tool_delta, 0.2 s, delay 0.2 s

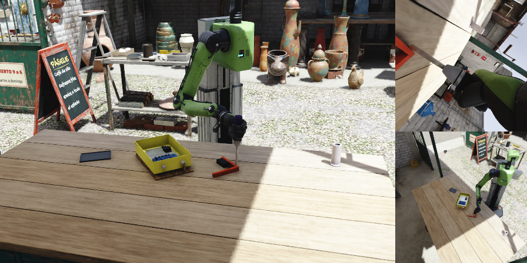R 146 652 1591, -15 10 -98, 98 11 -14, 0, tips 36 63 103, 20 35 71, 5 34 70, -9 30 66. Base. Camera 1590, -1 37 93, 100 3 0

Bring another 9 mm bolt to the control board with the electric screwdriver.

R492501498500500500500t499503499i502510484m500509488r499511486 B500500500
